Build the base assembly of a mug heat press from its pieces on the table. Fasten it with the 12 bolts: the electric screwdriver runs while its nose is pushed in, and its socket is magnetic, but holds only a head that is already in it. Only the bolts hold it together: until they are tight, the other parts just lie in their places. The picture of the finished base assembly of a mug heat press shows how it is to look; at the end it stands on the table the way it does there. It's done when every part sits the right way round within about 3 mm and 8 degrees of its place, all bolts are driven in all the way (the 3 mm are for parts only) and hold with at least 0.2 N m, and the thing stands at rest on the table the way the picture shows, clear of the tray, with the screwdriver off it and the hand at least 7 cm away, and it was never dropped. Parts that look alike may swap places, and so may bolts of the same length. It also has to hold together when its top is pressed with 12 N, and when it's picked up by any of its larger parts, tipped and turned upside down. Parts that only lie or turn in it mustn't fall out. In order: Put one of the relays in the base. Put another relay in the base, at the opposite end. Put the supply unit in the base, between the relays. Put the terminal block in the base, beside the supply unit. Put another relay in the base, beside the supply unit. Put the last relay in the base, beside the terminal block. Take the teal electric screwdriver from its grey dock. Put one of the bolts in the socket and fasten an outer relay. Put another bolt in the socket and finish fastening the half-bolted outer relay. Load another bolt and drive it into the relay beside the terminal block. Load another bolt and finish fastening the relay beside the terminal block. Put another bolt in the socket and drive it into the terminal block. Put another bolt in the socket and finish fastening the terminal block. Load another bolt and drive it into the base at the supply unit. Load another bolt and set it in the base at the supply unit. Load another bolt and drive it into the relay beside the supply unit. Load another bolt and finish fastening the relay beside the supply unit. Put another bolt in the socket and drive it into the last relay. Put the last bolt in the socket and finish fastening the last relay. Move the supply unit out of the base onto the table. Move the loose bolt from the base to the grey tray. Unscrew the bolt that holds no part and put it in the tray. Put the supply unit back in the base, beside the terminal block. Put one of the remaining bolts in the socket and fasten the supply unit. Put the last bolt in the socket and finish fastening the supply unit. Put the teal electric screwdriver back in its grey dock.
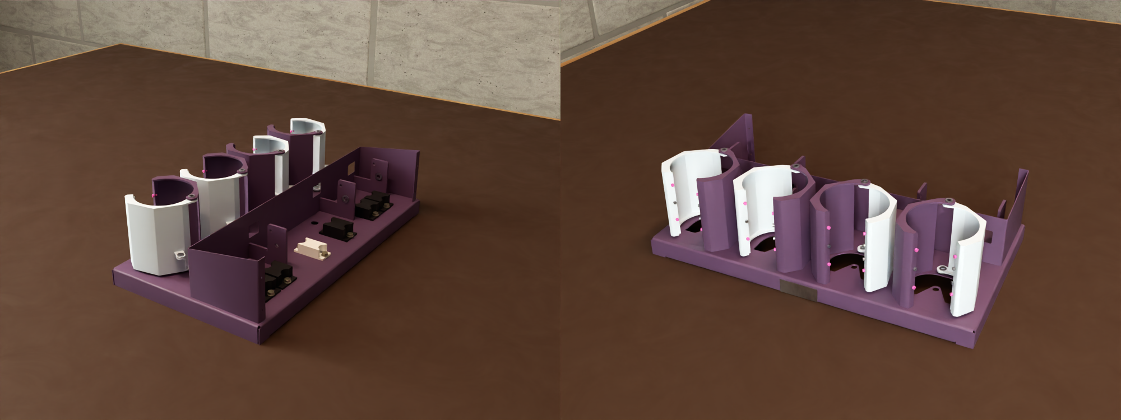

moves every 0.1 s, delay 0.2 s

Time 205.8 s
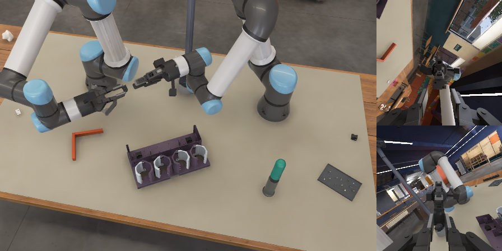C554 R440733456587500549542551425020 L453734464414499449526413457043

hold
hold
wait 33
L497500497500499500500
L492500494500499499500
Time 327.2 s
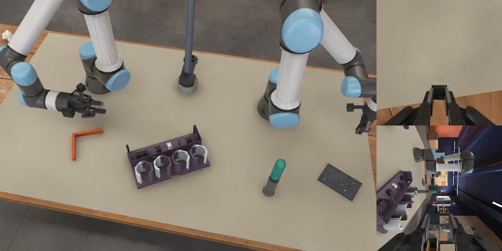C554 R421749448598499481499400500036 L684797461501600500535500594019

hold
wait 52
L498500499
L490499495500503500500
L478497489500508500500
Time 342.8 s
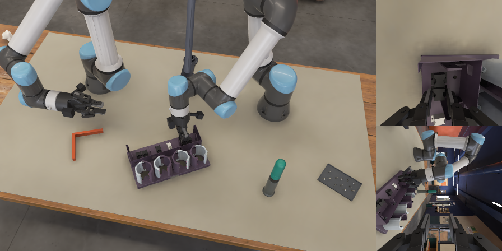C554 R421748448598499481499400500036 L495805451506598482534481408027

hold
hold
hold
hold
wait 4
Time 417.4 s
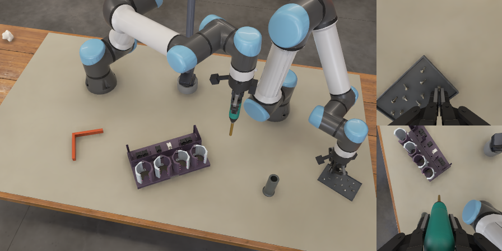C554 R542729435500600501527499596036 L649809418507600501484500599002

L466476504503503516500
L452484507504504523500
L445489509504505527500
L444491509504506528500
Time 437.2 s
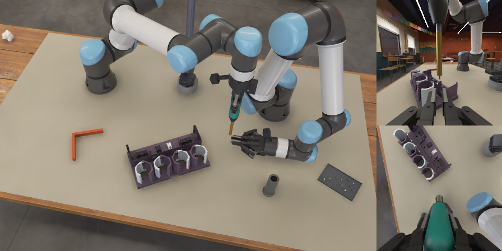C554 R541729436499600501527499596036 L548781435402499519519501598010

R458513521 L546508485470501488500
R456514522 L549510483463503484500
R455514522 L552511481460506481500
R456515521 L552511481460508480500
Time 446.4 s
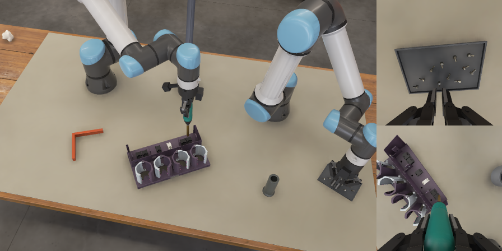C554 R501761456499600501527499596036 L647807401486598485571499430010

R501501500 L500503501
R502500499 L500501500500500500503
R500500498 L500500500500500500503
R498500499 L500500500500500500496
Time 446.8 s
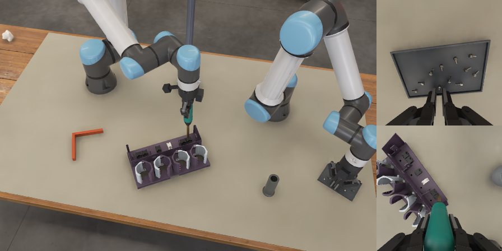C554 R501763456500600501527499596036 L647809401486598485570500429010

L501500501
R499500502 L502500501
R500500502 L502500501
R501500501 L501500502
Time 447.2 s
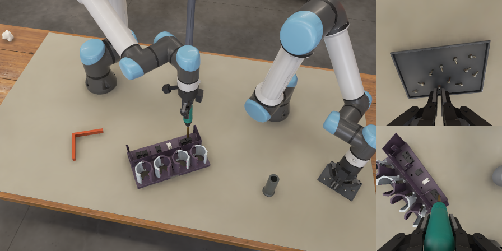C554 R501763455500600501527499596036 L647809401486598485570500428006

R502499499 L501500502
R501499499 L501500501500500500504
R499499499
R498499499 L499499499
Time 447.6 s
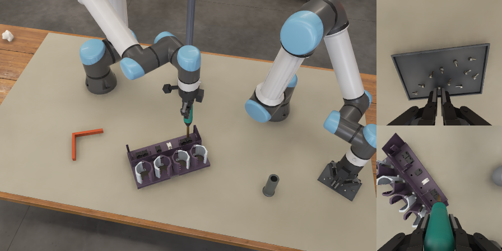C554 R501763456499600501527499596036 L648809402486598485570500429006

R499499501 L499497499
R500499502 L500495499
R502499501 L500494500
L499495500
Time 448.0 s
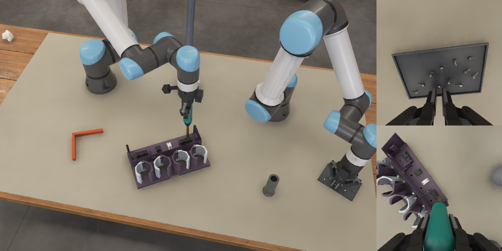C554 R501763456500600501527499596036 L647808402486598485570499429010

R501499499 L500496500
R500500498
R499500499
R499500501
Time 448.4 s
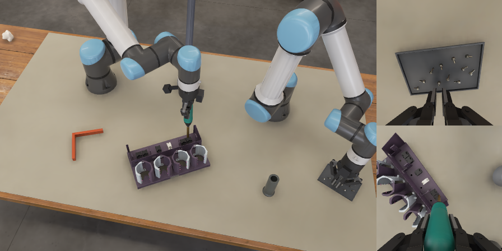C554 R501763456499600501527499596036 L647806402486598485570499429010

R500499501
hold
hold
hold
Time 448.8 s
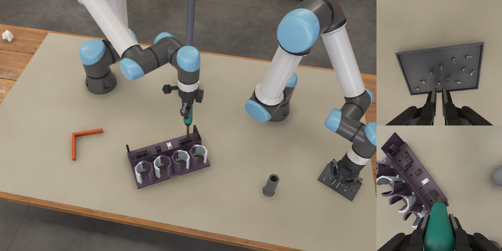C554 R501764456499600501527499596036 L647806402486598485570500429010

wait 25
L499502500
R500500500 L499505500500499500500
R500501500 L500506500
R500501500 L500505500
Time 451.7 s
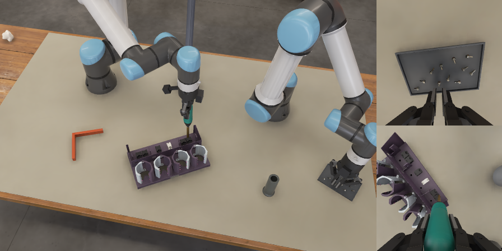C554 R501764456499600501527499596036 L647807402486598485570500429010

L500504500
hold
L501501500
L500501500
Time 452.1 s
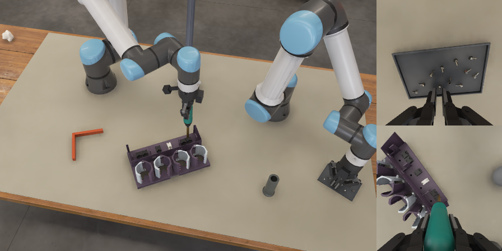C554 R501764456499600501527499596036 L647809402486598485571500429010

L500501500
L500501500
hold
hold
hold
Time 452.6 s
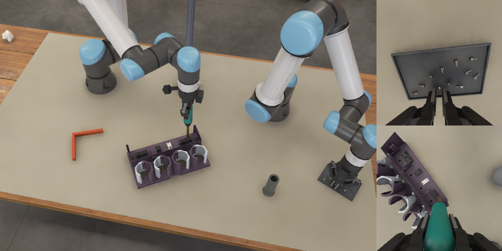C554 R501764456499600501527499596036 L647809402486598485571500429010

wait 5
L500500500
L500498500
hold
hold
hold
L501501500
hold
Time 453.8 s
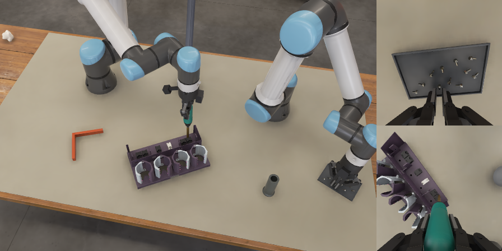C554 R501764456499600501527499596036 L647809402486598485571500429010

L500501500
hold
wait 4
L500500500500500500490
R500501500
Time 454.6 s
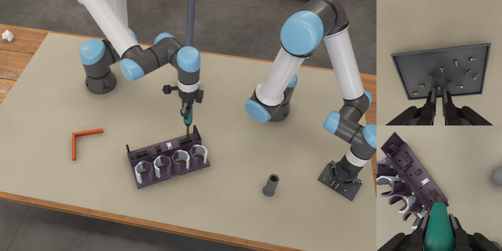C554 R501764456499600501527499596036 L647809402486598485571500429010

R500502500
R500503500
R500504499
R501504499
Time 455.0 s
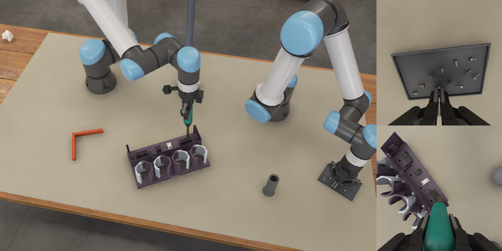C554 R501764456499600501527499596036 L647809402486598485571500429002

hold
R501503501
R500503501
R499503501
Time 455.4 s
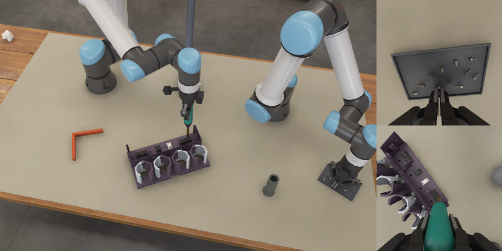C554 R501765455499600502527499596036 L647809402486598485571500429002

hold
R499503500
R500503499 L500500500500500500506
hold
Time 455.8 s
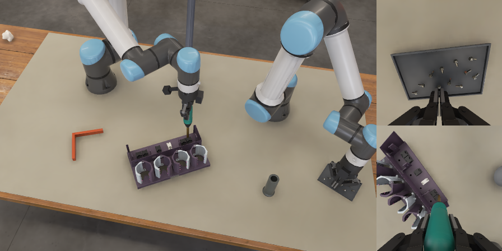C554 R501765456499600501527499596036 L647809402486598485571500429002

R501503499 L500501500
R501503500
R501503501 L500502500
R500503501
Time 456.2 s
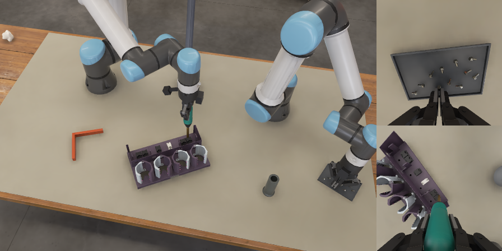C554 R501765455499600502527498596036 L647809402486598485571500429003

hold
hold
R500503500
hold
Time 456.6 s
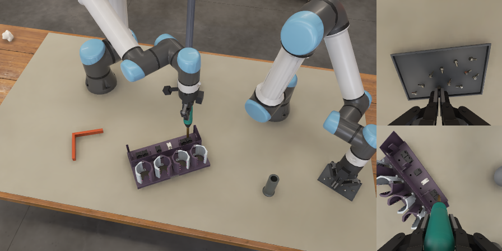C554 R501765456499600501527499596036 L647809402486598485571500429002

R500503500
R500503500
hold
R500503500
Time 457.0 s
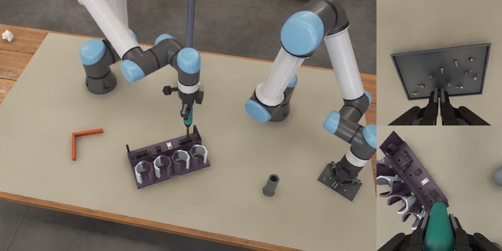C554 R501766456499600501527499596036 L647809402486598485571500429002

hold
R500504500
hold
hold
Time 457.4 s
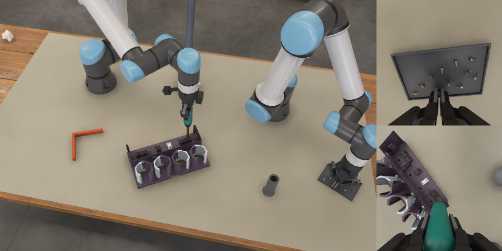C554 R501766456499600501527499596036 L647809402486598485571500429002

hold
hold
hold
R500504500
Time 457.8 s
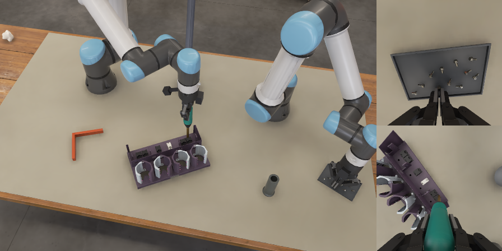C554 R501766456499600501527499596036 L647809402486598485571500429002

hold
R500504500
R500503500
hold
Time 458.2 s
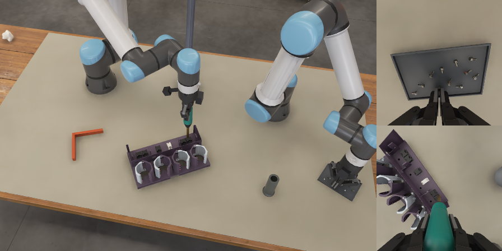C554 R501766456499600501526499597036 L647809402486598485571500429002

hold
hold
hold
hold
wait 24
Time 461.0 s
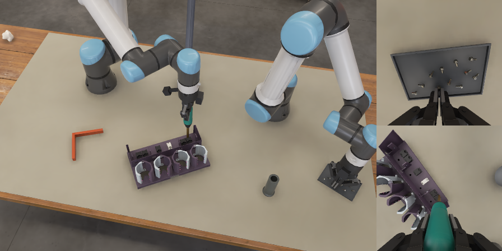C554 R501766456499600501527499596036 L647809402486598485571500429002

hold
hold
hold
hold
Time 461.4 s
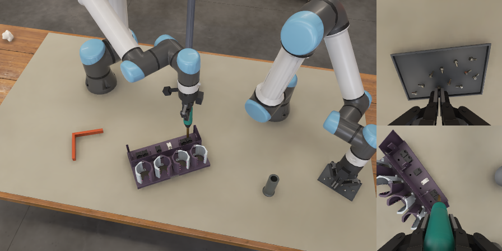C554 R501766456499600501527499596036 L647809402486598485571500429002

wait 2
R500501500 L500497500500500500490
R500495500 L500487500
R500487501 L495476501501497502500
R500476501 L486471504503492507500
R501462499 L474475509506486513500
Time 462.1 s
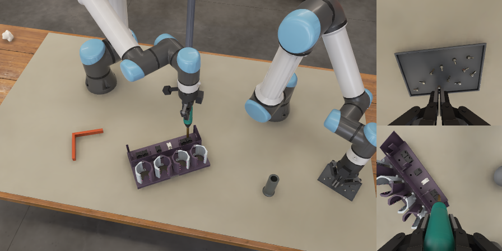C554 R501765456499600501527499596036 L647806402486598485571500430002

R502453498 L461483513510478520500
R509451495 L452489516514473524500
R521456489 L448491517518472525500
R533466484 L448491517521473525500
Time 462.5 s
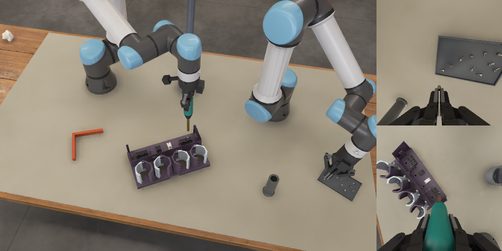C554 R502748455500600501527499596036 L634796406468594489584523452002

R540474480 L449491516523474525500
R544478479 L448491516525475524500
R545478478 L449491516527477523500
R545478479 L450490516529479523500
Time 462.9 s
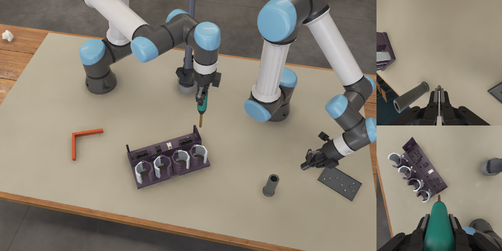C554 R516735448499600501527499596036 L612793413440580497580560500002

R543480479 L451490516531482522500
R539486481 L450490517532484521500
R530498485 L450490517534485520500
R520508490 L450490517536488519500
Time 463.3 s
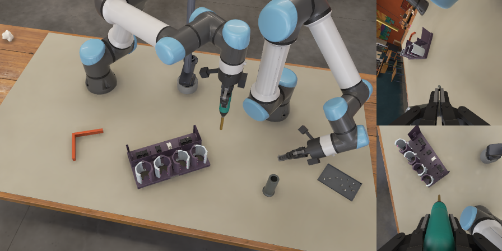C554 R536726439499600501527499596036 L590788421418557506552569550002

R509512495 L451490517536491518500
R502509499 L452490517536493518500
R499504500 L454491516535495516500
R500500500 L460492514531498513500
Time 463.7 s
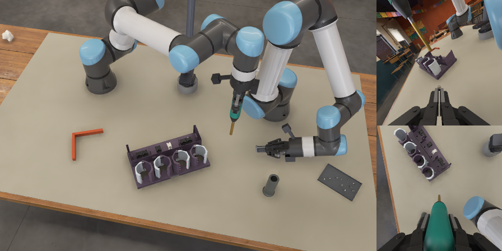C554 R543729435499600501527499596036 L568784428405528514526542587002

L469494511525499510500
L477496508518500508500
L484498505510500505500
L489499503504500502500
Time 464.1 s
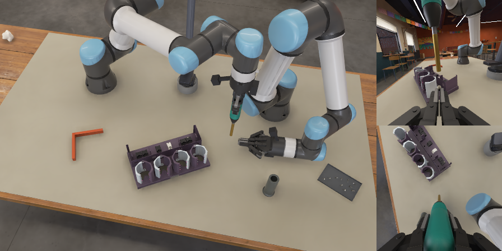C554 R543730435499600501527499596036 L552781434402505519519506598002

L491500502
L491500502501500500500
L491500501
L493500501
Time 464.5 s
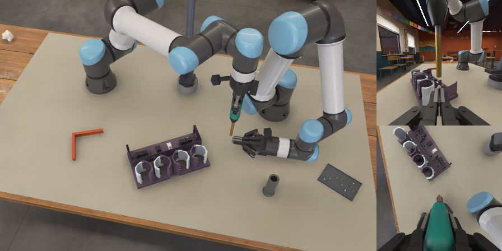C554 R543730435499600501527499596036 L547781435402501519519501598002

hold
hold
hold
hold
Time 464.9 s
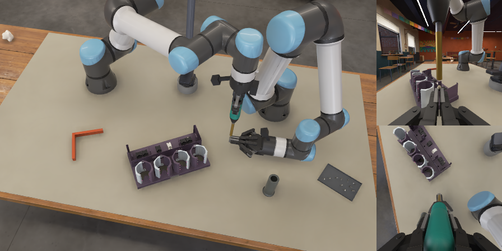C554 R543730435499600501527499596036 L545781435402500519519500598002

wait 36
R500500500
R499504500
R499506501
R500505501
R500502500
R500501500
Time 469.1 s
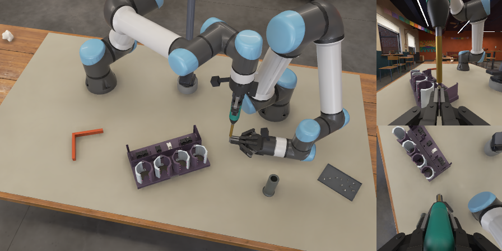C554 R542732435499600501527499596036 L545781435402500519519500598002

R500500500 L500499500
R501500500
R501500500
R501501500
